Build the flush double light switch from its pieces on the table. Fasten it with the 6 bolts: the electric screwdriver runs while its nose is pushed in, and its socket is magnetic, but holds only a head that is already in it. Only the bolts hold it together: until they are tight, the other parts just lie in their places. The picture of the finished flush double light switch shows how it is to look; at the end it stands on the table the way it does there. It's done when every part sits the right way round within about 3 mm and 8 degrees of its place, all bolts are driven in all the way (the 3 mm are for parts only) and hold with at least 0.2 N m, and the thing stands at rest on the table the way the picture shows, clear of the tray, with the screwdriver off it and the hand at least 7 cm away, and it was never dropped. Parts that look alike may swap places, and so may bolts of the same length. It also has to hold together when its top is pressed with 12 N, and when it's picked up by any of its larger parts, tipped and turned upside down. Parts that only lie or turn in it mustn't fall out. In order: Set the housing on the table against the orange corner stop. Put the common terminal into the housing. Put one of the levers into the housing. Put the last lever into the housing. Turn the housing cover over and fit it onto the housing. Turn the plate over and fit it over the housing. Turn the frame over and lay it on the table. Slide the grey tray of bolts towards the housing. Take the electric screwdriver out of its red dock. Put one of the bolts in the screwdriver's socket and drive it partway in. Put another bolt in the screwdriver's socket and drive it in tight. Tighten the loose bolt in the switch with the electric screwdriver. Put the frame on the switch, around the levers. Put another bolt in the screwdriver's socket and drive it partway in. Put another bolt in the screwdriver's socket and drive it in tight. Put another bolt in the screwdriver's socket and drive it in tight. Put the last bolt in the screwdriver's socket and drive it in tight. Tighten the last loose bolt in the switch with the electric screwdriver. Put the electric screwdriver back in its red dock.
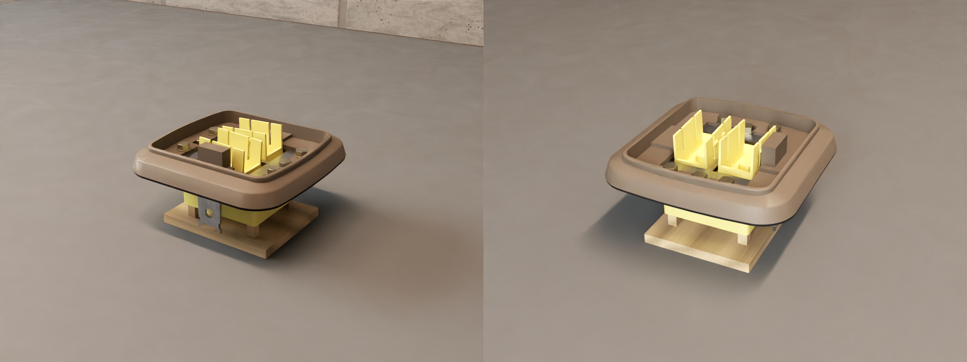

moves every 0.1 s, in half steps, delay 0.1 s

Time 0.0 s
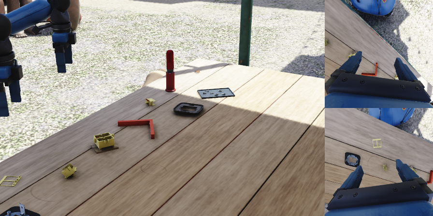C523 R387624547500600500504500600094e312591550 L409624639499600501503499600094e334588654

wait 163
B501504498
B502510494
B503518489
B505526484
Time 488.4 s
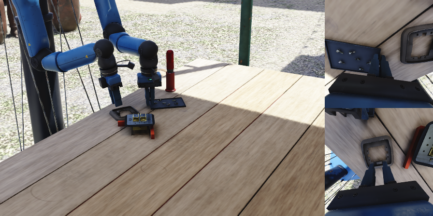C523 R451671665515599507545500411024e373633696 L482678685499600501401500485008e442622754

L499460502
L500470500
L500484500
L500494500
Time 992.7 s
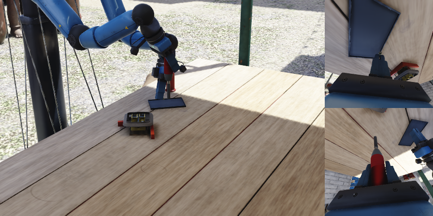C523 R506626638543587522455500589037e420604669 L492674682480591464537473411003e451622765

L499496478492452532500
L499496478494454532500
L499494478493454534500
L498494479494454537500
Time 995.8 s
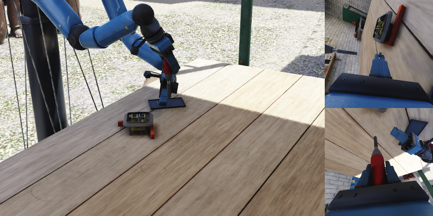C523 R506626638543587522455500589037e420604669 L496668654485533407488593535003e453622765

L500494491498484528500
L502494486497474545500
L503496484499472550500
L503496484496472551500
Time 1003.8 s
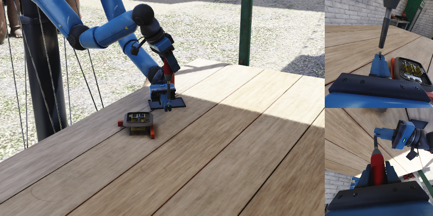C523 R506627639543587522455500589037e420604669 L501665636519522404402500481003e451617753

R498512499
R498514499
R498512499
R498506499
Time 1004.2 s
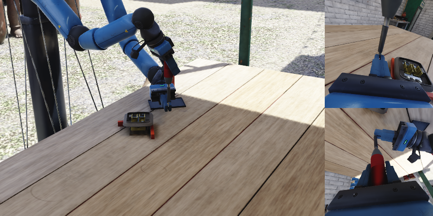C523 R506630638543587522455500589037e419605669 L501665636519522404402500481003e451617753

R500502500
hold
R499500502
R498500504
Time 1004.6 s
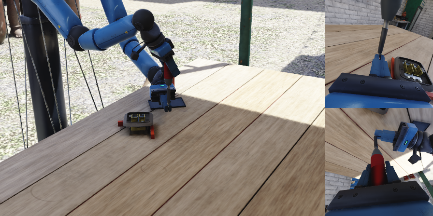C523 R506631638543587522455500589037e419605669 L501665636519523404402500481003e451617753

R497498503
R495498502500500500500
hold
R498500499500502500500
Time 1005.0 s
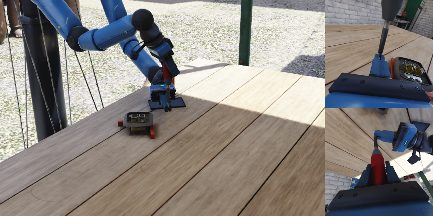C523 R506631639544587522455500589037e419606670 L501665636519523404402500481003e451617753

R499500497500504500500 L500496500497500501500
R502500496499510502500
R502500496499518502500
R501500498500526500500
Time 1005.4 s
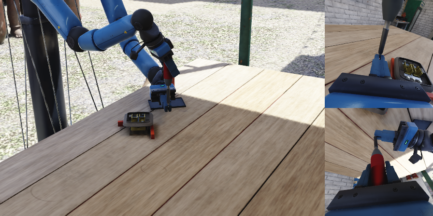C523 R506631638544588519461500592037e418606670 L501665636519522404402499481003e451616753

R501500498500532500500
R500498496500536500500
R500498496500536500500
R501500494500536500500
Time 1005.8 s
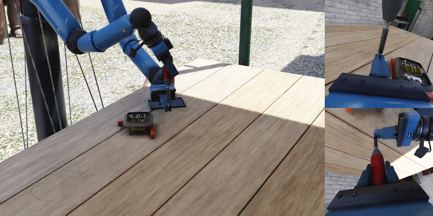C523 R506631637548587507485501599037e417609673 L501665636519522404402499481002e451616753

R499498493502536501500 L499496502
R499498493500536500500
R499500493500536500500
R499498493500536500500
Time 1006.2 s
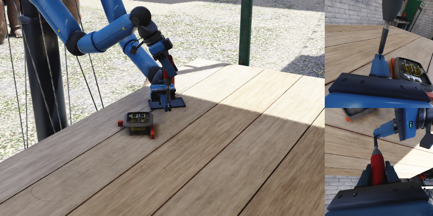C523 R506631635548587492516500599037e416612677 L501665636519522404402499481002e451617753

R498498495500534500500
R497498497500534500500
R497498497500536500500
R495498496500536500500
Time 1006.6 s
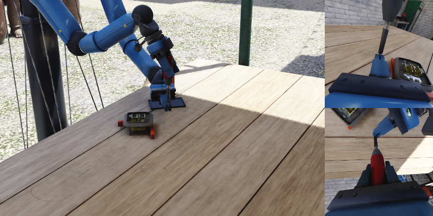C523 R506631634545587480539501592037e416613680 L501664636519522404402499481002e451617753

R495498496500536500500
R495500496500532500500
R495500496500526500500
R497500497500518500500
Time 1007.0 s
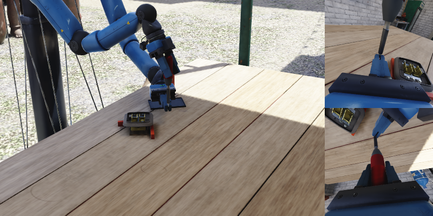C523 R505631633538587469562501579037e417613682 L501664636519522404402499481003e451617753

R498498499500510500500
hold
R499500502
R499500502500498500500
hold
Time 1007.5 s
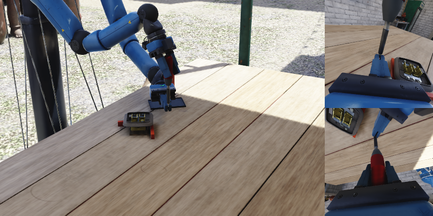C523 R505631632536587467567501574037e418612683 L501665636519522404402499481003e451617753

hold
hold
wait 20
R500494500
R498488499
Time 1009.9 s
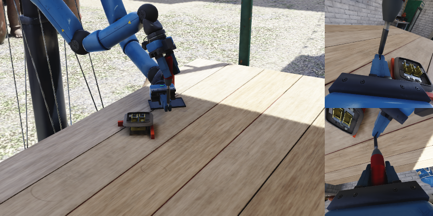C523 R505631632536587467566501575037e418612683 L501664636519522404402499481003e451617753

R497480501
R499476502
R499478502
R500486500
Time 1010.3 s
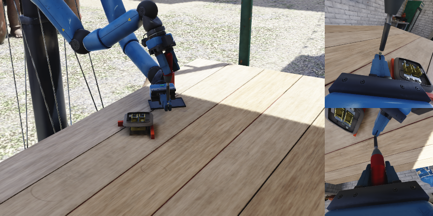C523 R505627632536587467566501575037e419612682 L501664636519522404402499481003e451617753

hold
hold
L500500500
hold
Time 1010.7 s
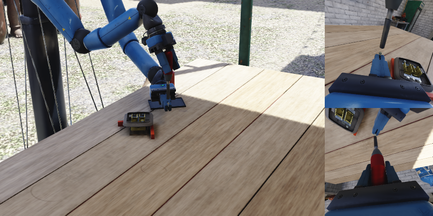C523 R505627632536587467566501575037e419611682 L501664636519522404402499481003e451617753

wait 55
R499500502
R499506502
R499510502
R500512500
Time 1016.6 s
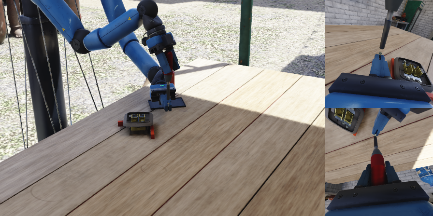C523 R505627632536587467566501575037e419611682 L501664636519522404402499481003e451616753

R500512500
R501510503
R501504503
R501502503
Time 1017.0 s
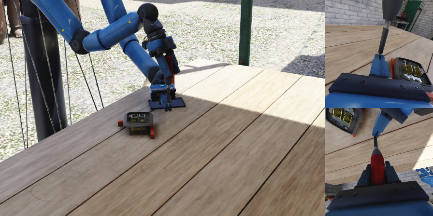C523 R505631632536587467566501575037e418612683 L501665636519522404402499481003e451616753

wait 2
R499498502
hold
R497498501
hold
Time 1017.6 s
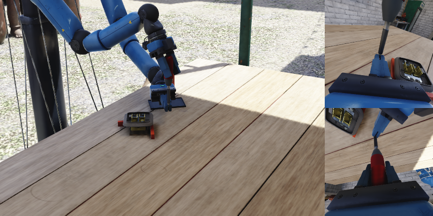C523 R505631633536587467566501575037e418612683 L501665636519522404402499481003e451616753

R497498501501498498500
R500500500501492498500
R503500503502486501500
R504498506500478500500
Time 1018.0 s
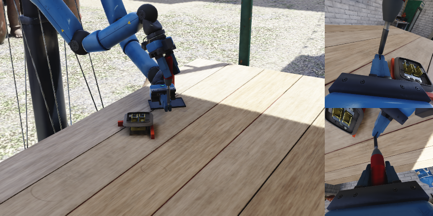C523 R505631633537587468564500577037e417613683 L501665636519522404402499481002e451616753

R503498508500470500500 L499496502500500500500
R503498508501466498500
R501498507501466498500
R501500507501464498500 L498498499
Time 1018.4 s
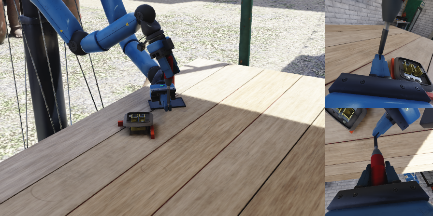C523 R506631634544587478544501590037e416613680 L501664636519522404402499481002e451617754

R502500505500464500500
R504500506500464500500
R503500508500464500500
R500500509501464498500
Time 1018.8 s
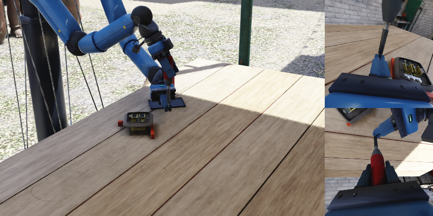C523 R506631635547588491517501599037e416612677 L501665636519523404402499481003e451617753

R500498509501464498500
R500498509501464498500
R498500508501464498500
R498500508501464498500
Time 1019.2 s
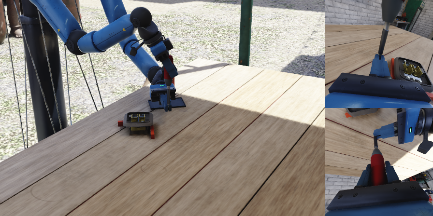C523 R507631636548588503493500600037e416610675 L501665636519522404402499480002e451617753

R499500506500466500500
R497500505500468500500
R497500505500472500500
R497500505500480500500
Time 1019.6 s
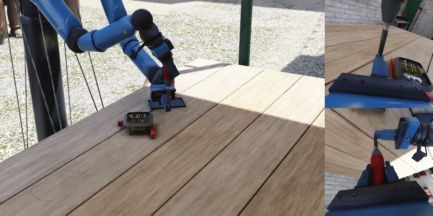C523 R506631638546587516466500594037e418607671 L501665636519522404402499481000e451617753

R498500504500490500500
hold
R499500502
R499502502500502500500
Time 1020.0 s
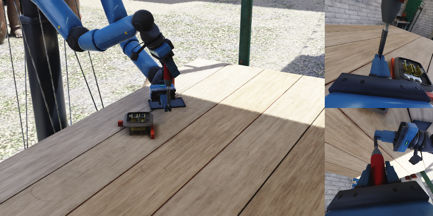C523 R506632638544588521457500590037e419606670 L501665636519522404402499481003e451617753

hold
hold
hold
R499500502
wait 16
R499500502
R499496502
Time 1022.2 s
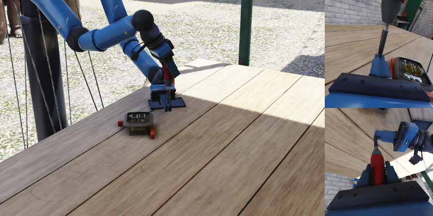C523 R506632638544588520458500591037e418606670 L501665636519523404402499481003e451617753

R499490502
R499484502
R499478502
R498476499
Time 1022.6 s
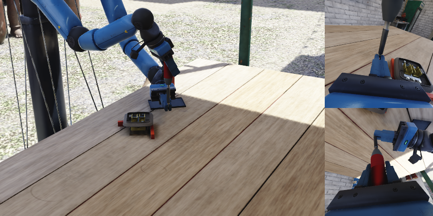C523 R506630639544588520458500591037e419606670 L501664636519522404402499481003e451617753

R498484499
R498492499
hold
hold
hold
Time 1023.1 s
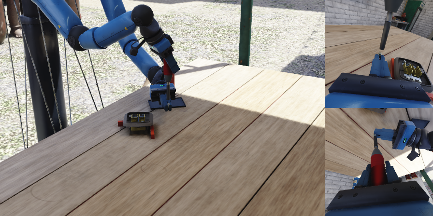C523 R506627638544588520458500591037e419605669 L501664636519522404402499481003e451617753

hold
hold
hold
hold
hold
hold
hold
hold
hold
hold
hold
R499496502
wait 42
R500498500
R500502500
R500506500
R499510502
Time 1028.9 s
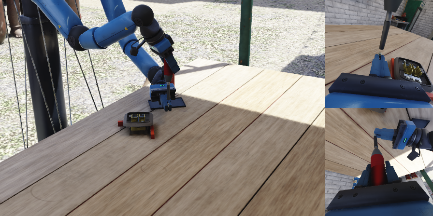C523 R506628638544587520458500591037e419605670 L501664636519522404402499481003e451617753

R499512502
R500510500
R500508500
R500504500
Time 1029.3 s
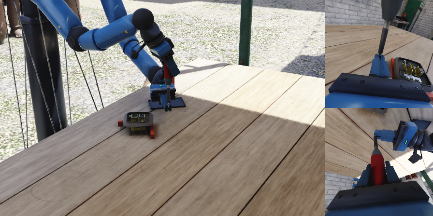C523 R506631638544588520458500591037e419606670 L501664636519522404402499481003e451617753

hold
R501498503
hold
R498498504
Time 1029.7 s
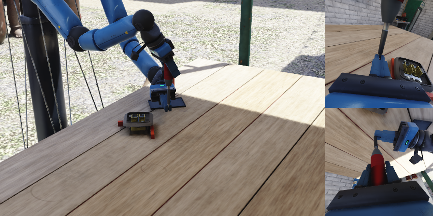C523 R506632638543588520458500591037e419606670 L501665636519522404402499481003e451617753

hold
R497498501
hold
R498498499500504500500
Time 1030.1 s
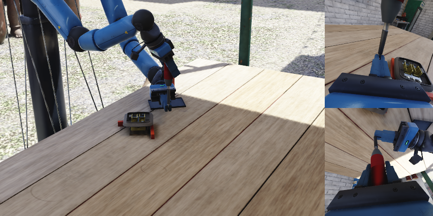C523 R506631638544588520458500591037e419606670 L501665636519522404402499481003e451617753

R501498498500508500500
R501498498500514500500
R502498496500522500500
R502500496501530498500
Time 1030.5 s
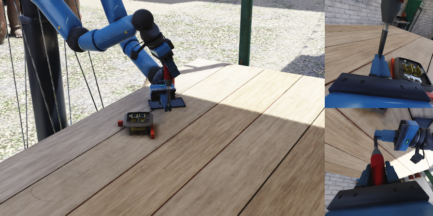C523 R506631638545588517464500593037e418607671 L501664636519522404402499481003e451617753

R500498496501534498500
R500498496500536500500
R499500493500536500500
R499500493501536498500
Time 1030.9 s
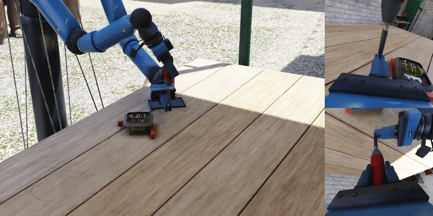C523 R507631637548588505488501599037e416610674 L501665636519522404402499481003e451617753

R499500493501536498500
R499498493500536500500
R499498493500536500500
R498498495500536500500
